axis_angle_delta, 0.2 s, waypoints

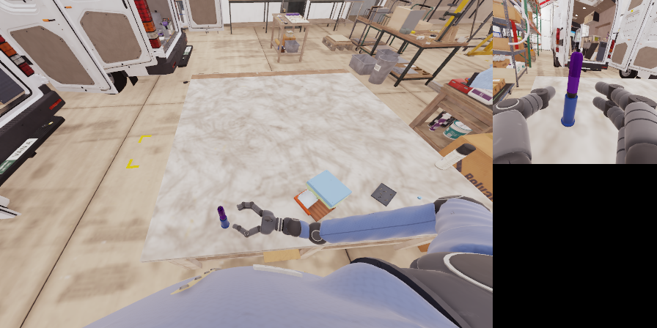R 428 6 159, 29 95 -9, 96 -28 7, 69, tips 0 -47 177, 15 46 178, -15 45 178. Base. Head -4 51. Camera 130 -13 946, 62 -4 -78, -7 -100 0

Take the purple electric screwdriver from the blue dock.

position: 0.2 2.1 -1.4; rotation: 0.40 0.47 -0.79 6.0; gripper: 7.0; thumb: 0.0 0.0 0.0; index: 0.0 0.0 0.0; middle: 0.0 0.1 0.0
base: 0.0 0.0 0.0
